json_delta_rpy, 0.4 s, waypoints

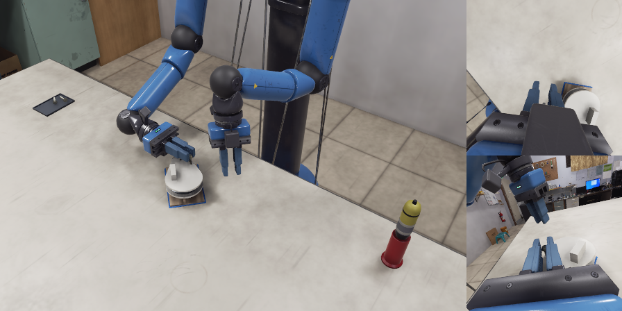R 467 37 83, 0 100 -3, 100 0 -2, 13. L 463 180 102, 17 20 -96, 75 -66 0, 22. Base. Camera 1096 659 818, -61 -46 -65, -60 80 0

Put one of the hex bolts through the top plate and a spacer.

{"right": {"position": {"x": -0.6, "y": 0.2, "z": -8.8}, "rotation": {"roll": -0.1, "pitch": 0.0, "yaw": 0.0}, "grip": 0.00}, "left": {"position": {"x": 0.0, "y": -0.1, "z": 0.0}}, "base": {"forward": 0.0, "left": -0.1, "turn_left": 0.0}}
